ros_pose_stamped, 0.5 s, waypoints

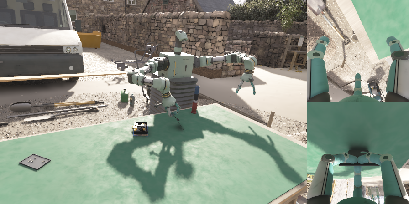R 537 -367 92, 13 36 -92, -66 73 19, 4, tips 0 -11 131, 9 3 130, -9 5 130. L 539 328 200, -1 0 -100, 0 -100 0, 142, tips 0 82 147, 71 -41 147, -71 -41 147. Base. Camera 1528 -1145 650, -80 49 -35, 50 86 7
right_pose: {position: {x: 0.5370, y: -0.3670, z: 0.0922}, orientation: {x: -0.336, y: 0.921, z: 0.151, w: 0.128}}
right_gripper: {position: 0.0041}
right_thumb: {thumb_x: 0.0000, thumb_y: -0.0110, thumb_z: 0.1305}
right_index: {index_x: 0.0085, index_y: 0.0033, index_z: 0.1298}
right_middle: {middle_x: -0.0089, middle_y: 0.0047, middle_z: 0.1301}
left_pose: {position: {x: 0.5395, y: 0.3283, z: 0.1996}, orientation: {x: -1.000, y: -0.001, z: 0.003, w: 0.000}}
left_gripper: {position: 0.1421}
left_thumb: {thumb_x: 0.0000, thumb_y: 0.0820, thumb_z: 0.1466}
left_index: {index_x: 0.0711, index_y: -0.0410, index_z: 0.1465}
left_middle: {middle_x: -0.0711, middle_y: -0.0410, middle_z: 0.1465}
base: {forward: 0.0000, left: 0.0000, turn_left: 0.000}

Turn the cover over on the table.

right_pose: {position: {x: 0.5250, y: -0.4003, z: 0.0450}, orientation: {x: -0.326, y: 0.904, z: 0.210, w: 0.179}}
right_gripper: {position: 0.0036}
right_thumb: {thumb_x: 0.0000, thumb_y: -0.0122, thumb_z: 0.1313}
right_index: {index_x: 0.0091, index_y: 0.0049, index_z: 0.1304}
right_middle: {middle_x: -0.0093, middle_y: 0.0050, middle_z: 0.1314}
left_pose: {position: {x: 0.5396, y: 0.3282, z: 0.1995}, orientation: {x: -1.000, y: -0.001, z: 0.003, w: 0.001}}
